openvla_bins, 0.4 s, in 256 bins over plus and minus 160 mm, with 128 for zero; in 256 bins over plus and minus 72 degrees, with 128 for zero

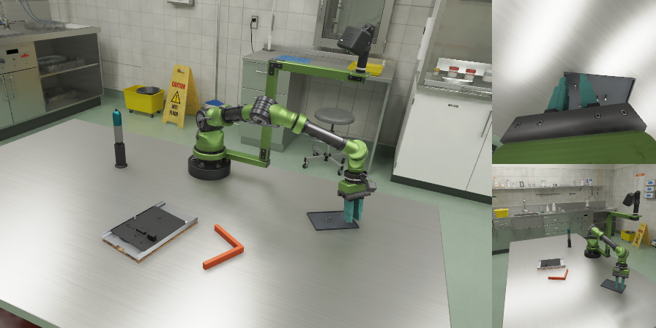R 344 170 1210, 2 96 28, -90 14 -41, 24. Camera 703, 7 -89 -44

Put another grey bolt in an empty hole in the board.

128 128 128 128 128 128 49
